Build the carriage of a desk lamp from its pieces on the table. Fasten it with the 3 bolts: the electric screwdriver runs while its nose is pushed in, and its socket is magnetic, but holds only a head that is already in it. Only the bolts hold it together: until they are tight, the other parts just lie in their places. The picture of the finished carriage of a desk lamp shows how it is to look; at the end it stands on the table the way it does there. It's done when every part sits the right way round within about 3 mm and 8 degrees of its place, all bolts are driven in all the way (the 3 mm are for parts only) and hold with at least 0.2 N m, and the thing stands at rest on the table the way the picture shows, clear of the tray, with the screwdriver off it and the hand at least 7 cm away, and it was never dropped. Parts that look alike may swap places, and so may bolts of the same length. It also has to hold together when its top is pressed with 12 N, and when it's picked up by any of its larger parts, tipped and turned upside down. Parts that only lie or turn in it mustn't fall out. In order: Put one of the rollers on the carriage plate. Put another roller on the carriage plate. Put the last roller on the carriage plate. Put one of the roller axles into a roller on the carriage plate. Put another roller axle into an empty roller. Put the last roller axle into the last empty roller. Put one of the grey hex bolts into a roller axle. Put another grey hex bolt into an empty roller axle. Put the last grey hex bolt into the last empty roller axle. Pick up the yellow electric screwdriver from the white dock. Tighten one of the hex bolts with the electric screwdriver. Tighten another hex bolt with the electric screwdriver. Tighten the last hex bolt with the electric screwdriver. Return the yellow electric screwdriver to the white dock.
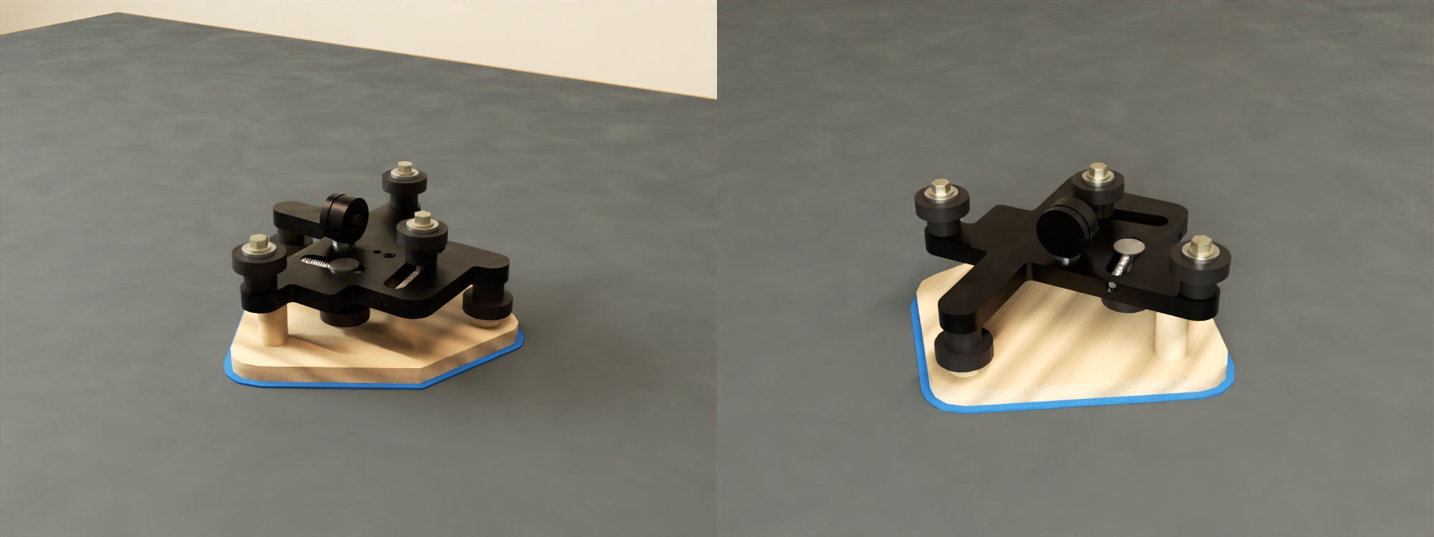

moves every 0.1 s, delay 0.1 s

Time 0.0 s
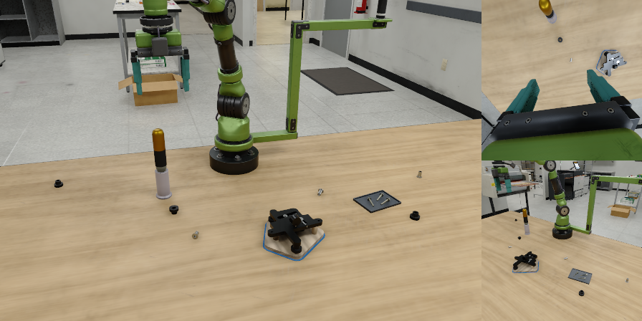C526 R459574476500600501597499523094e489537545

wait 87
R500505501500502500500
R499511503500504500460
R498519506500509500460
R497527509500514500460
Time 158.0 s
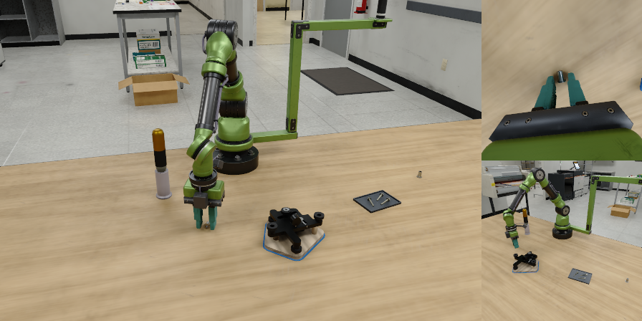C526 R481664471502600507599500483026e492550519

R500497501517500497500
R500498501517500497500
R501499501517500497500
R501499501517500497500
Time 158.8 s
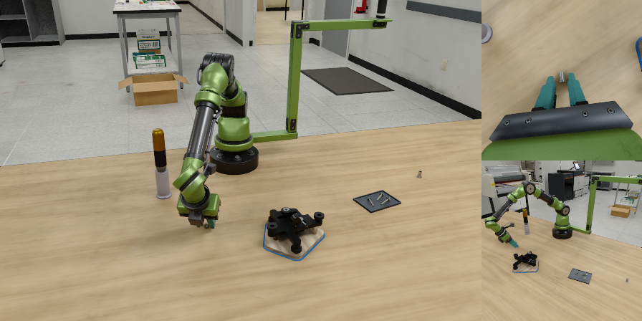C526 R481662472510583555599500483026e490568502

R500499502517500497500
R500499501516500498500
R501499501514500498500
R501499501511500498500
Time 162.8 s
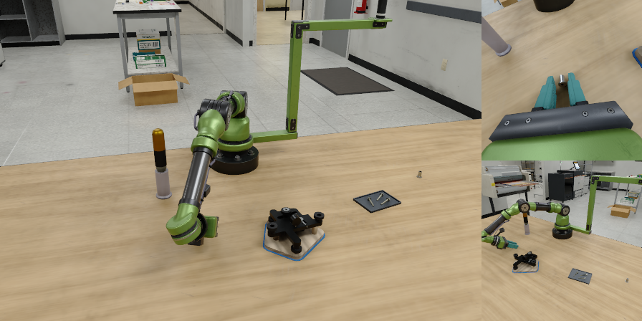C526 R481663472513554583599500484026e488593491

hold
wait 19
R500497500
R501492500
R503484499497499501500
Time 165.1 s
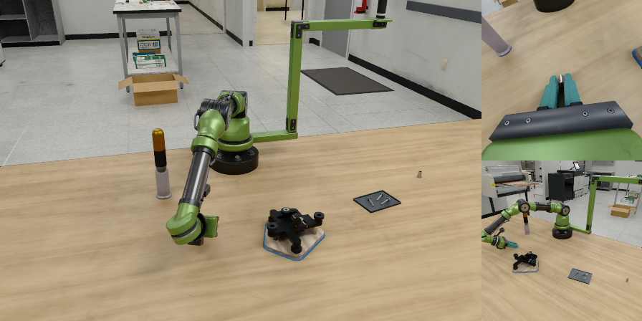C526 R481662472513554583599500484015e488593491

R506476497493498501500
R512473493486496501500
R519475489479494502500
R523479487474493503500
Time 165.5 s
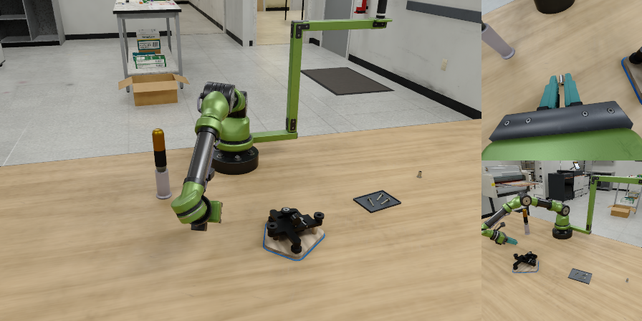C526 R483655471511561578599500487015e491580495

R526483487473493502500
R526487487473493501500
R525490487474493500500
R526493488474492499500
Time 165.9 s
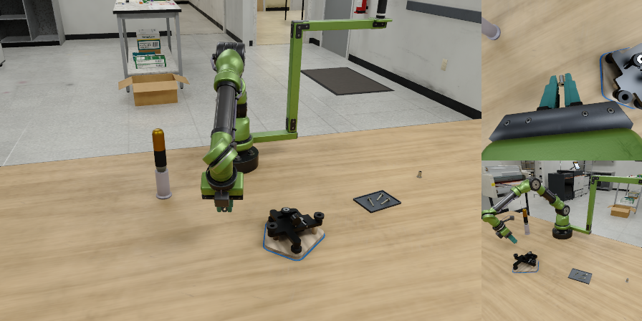C526 R494646466501587550600500498015e498559509

R527496488473492499500
R527498487473493498500
R527499486473492497500
R527499486475492497500
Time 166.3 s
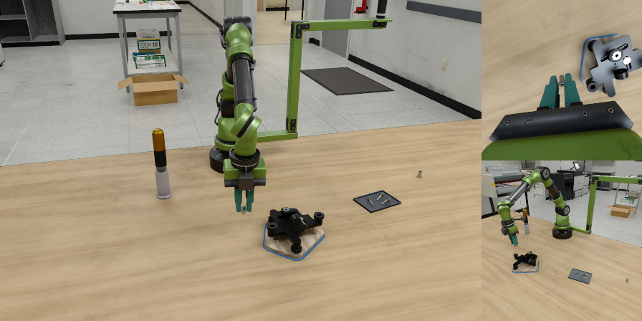C526 R505644461499599512600500509015e502547524

R527499487477493496500
R523499490480494496500
R518498493484496497500
R513498495489497498500
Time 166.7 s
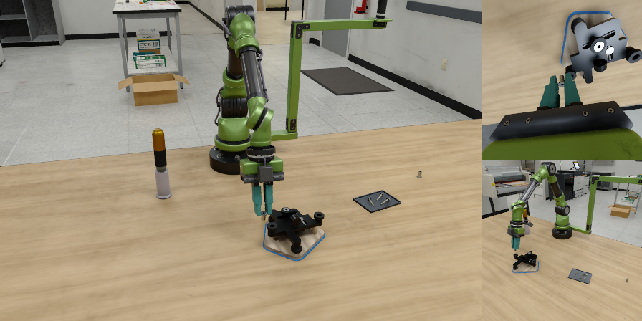C526 R518644455505596472598500520015e503542533

R508499497493498499500
R504500498497499499500
hold
hold
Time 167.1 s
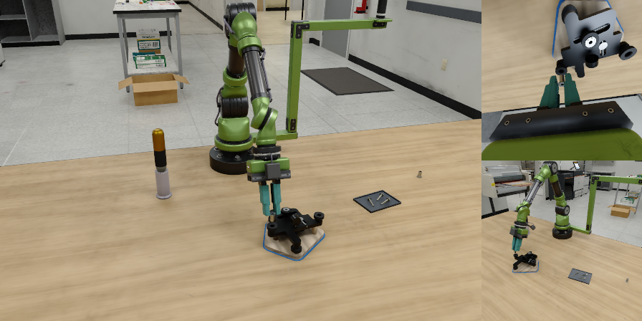C526 R522643454509592461597501523015e504541535

hold
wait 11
R500501500
R501504500
R501505501
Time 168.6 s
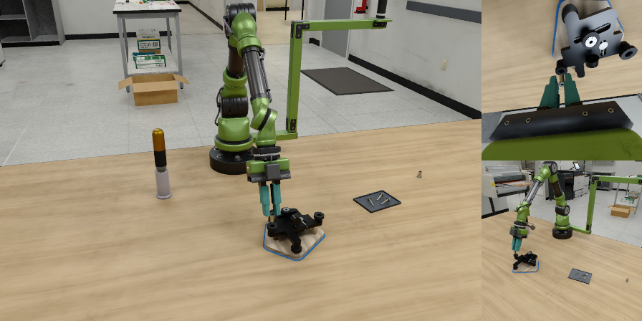C526 R522644453509592461597501523015e504541534

R500505501
R500504500
R500504500
R500504500
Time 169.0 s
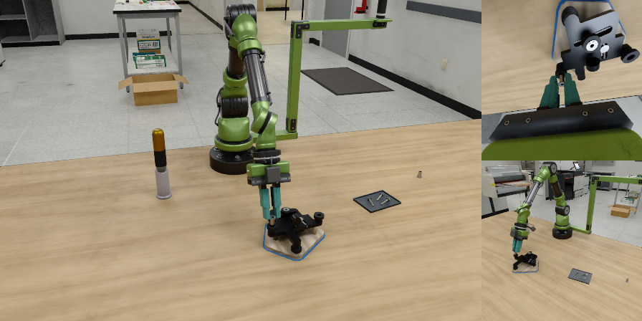C526 R522646454509592461597501523015e504542533

R500503500
R501503500
R500503500
R500504500
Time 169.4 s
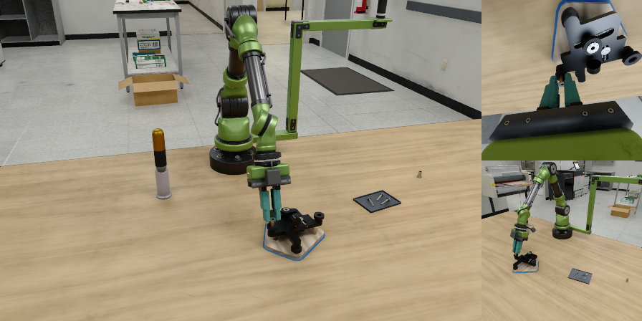C526 R523647454509592461597501523015e504542532

R499504500
R499503500
R500503500
hold
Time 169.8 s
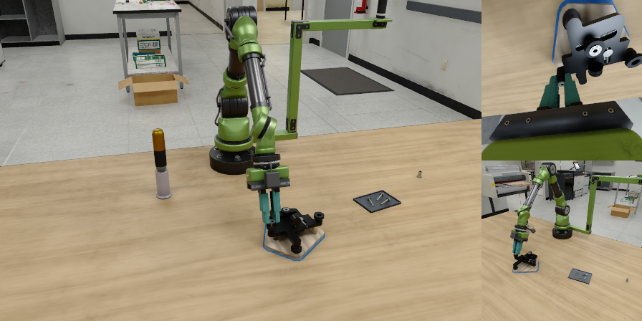C526 R522649454509592461597501523015e504543531

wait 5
R500500499500500500514
R500500500500500500509
hold
R500500500
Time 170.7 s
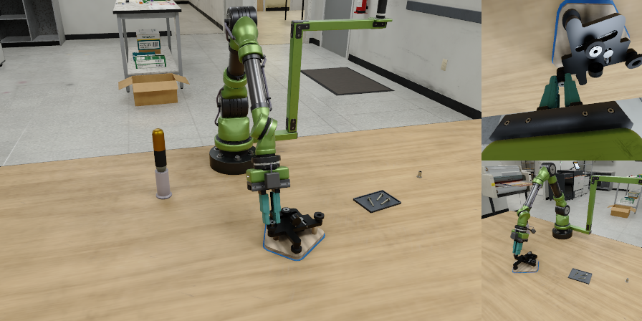C526 R522649454509592461597501523022e504543531

hold
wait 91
R500497500
R500493500
R504488502501501500505
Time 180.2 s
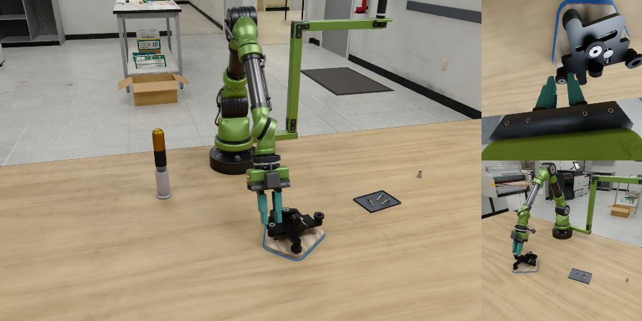C526 R522649454509592461597501523024e504543531

R513483507504502501500
R524485514508505502500
R535491521512507502500
R542497525515508502497
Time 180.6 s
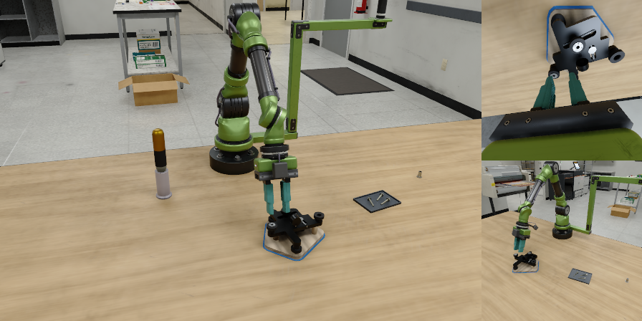C526 R528643457506594467598501519029e507541535

R543499526516509502500
R543499527516509501500
R544499529516509501500
R544500530516509500500
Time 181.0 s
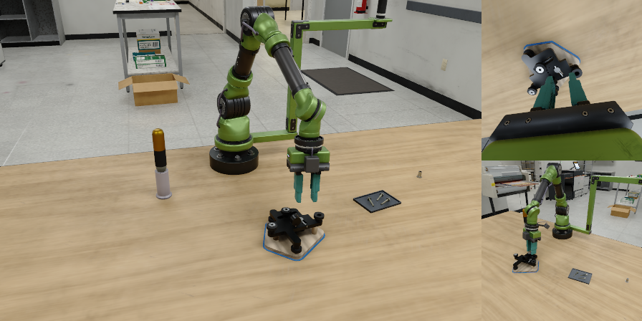C526 R545641467500599486600501508029e516543534

R544500528516509499500
R544500526517509499500
R544500526517509498500
R545501527516509498500
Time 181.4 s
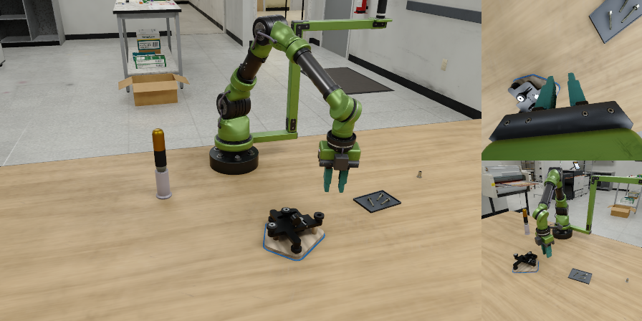C526 R567641481500599514600501492026e525549528

R547502528515509497500
R547504528514509496500
R546504527514508496500
R545505527514507496500
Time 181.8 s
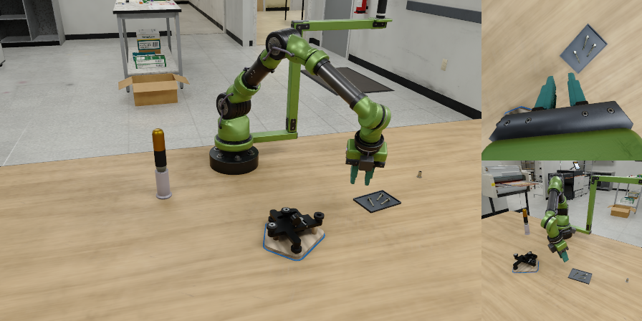C526 R587642493508593536598501478026e533557523

R546506529513508496500
R546507530512508495500
R545507528512507495500
R543509528511507495500
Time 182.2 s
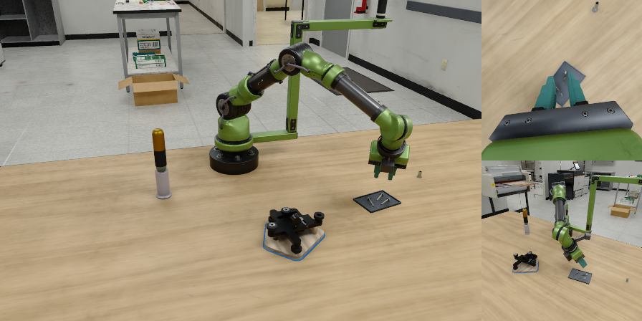C526 R605644504516584551595501468026e541566520

R542510529510507495500
R540511530510506495500
R538512532509506495500
R535512531508506495500
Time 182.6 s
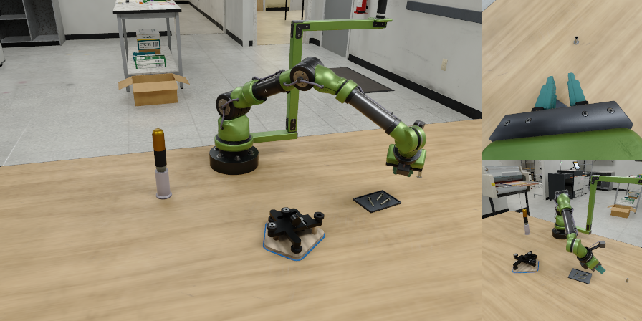C526 R627648519528571564591501458026e549576520

R533511529508506494500
R529510524507505495500
R525509521506504496500
R519507516504504497500
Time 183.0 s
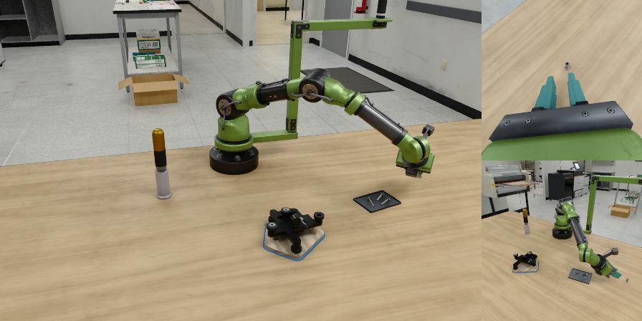C526 R640653531538562569588501452026e555584521

R513505510502503498500
R507502504
R502501501500500499500
hold
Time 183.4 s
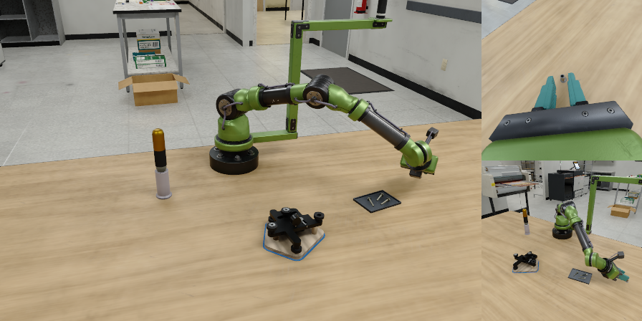C526 R647655537543556571585500448026e558588523

hold
hold
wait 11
R501501502
R503504505
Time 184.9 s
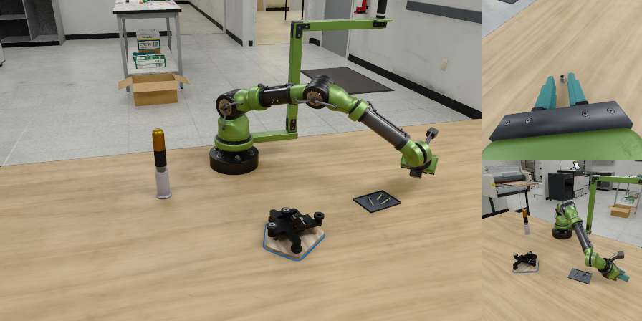C526 R647656537543556571585500448026e558588522

R505509508
R506513510
R505512510
R503510506
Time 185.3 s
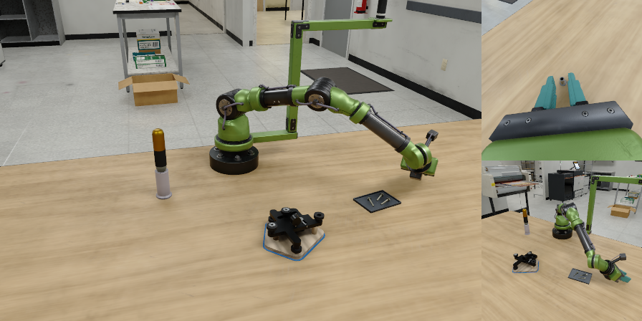C526 R649659540543556571586500448026e560591524

R501506502
hold
hold
R500500500500500500474
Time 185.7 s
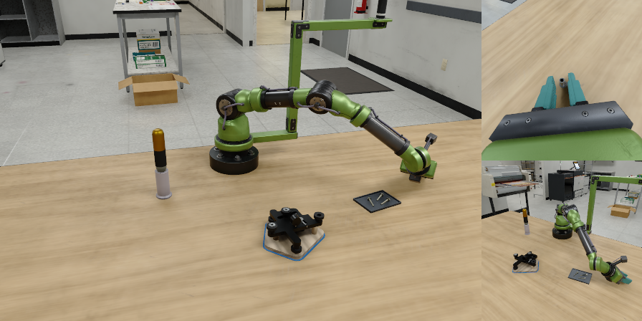C526 R650662542543556571585500448026e561592524

hold
R500501499
hold
R500500500
hold
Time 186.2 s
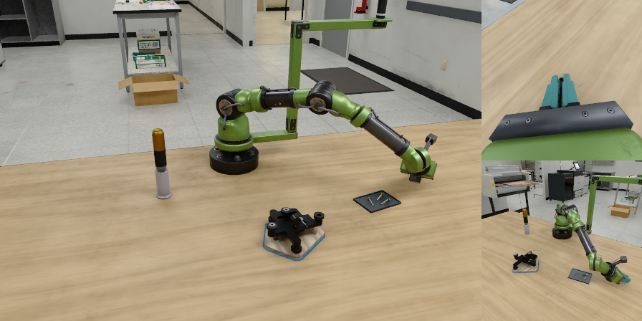C526 R650662542543556571585500448010e561593524

hold
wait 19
R500499500
R500495500499500501500
R499489500498500502500
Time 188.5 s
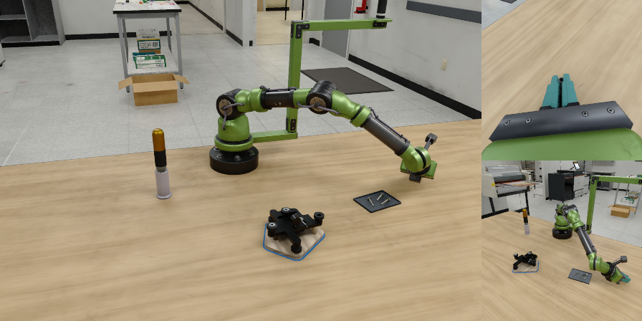C526 R650662542543556571585500448009e561593524

R497483499496499502500
R495484499493498504500
R494491499490497506500
R492497499488496507500
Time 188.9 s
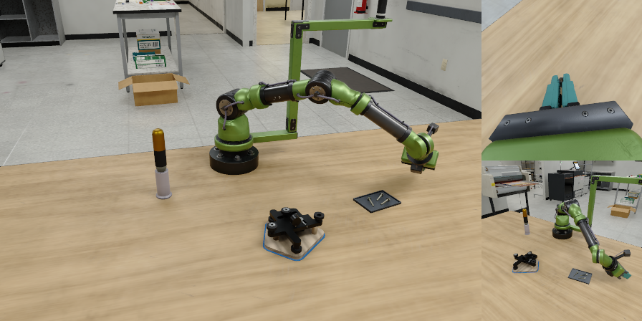C526 R648656542538564566586500450009e560586527

R491499498486496508500
R490501498485496508500
R490501498485496508500
R491501498484496508500
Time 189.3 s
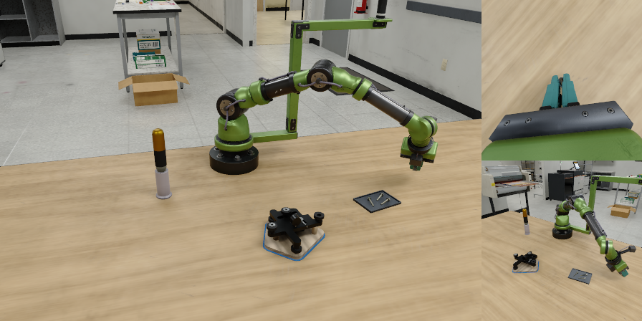C526 R644656541526581552589500455009e561580534

R491501498484496508500
R490501498484496507500e501490516
R490501498484496507500e499491512
R491500498484496507500
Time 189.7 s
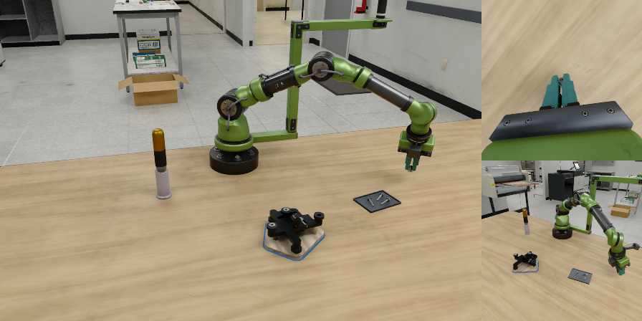C526 R640656540515593535592500460009e562575542

R491500498484496507500e501493515
R490500499484496506500e500494513
R490501499483496506500e500494514
R491501498483496506500e501496513
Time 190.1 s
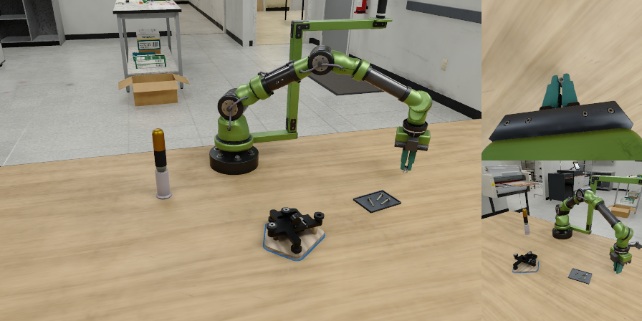C526 R636656539504599511594500466009e563572548

R490501498484496506500e500497509
R489501498484496505500e499497505
R490501498483496505500e499498503
R491500498483496505500e501500503
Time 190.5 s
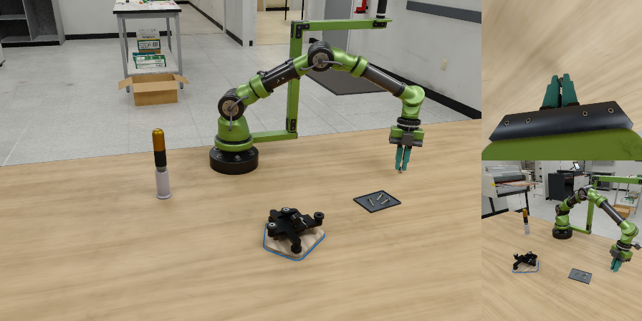C526 R632657538495599485596500472009e562570552

R491500497484497504500e501501502
R492501498486497503500e502502502
R494503498488497503500e503504501
R496506499491498502500
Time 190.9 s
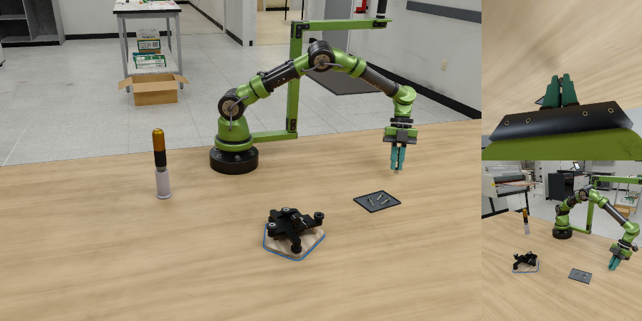C526 R628657537491592462597500477009e563570553

R497509499494499501500e503506500
R498510499496499501500
R498510500497499501500
R499510501e503506498
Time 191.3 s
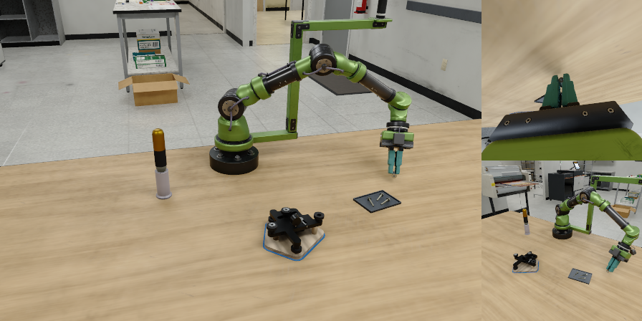C526 R626661536490587451598500479009e564573554

R499508501499500500500
R499505500499500500500e502504496
hold
hold
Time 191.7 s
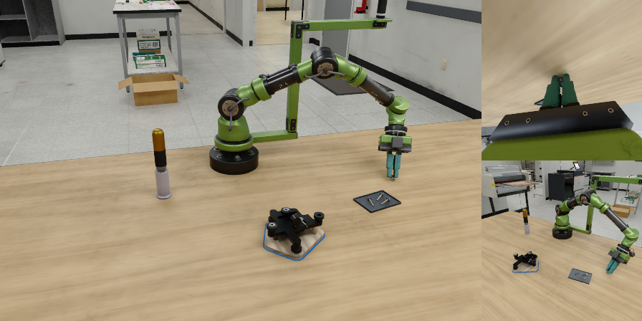C526 R626664537490586450598500480009e565575553

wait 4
R500500500500500500517
hold
Re501502497
hold
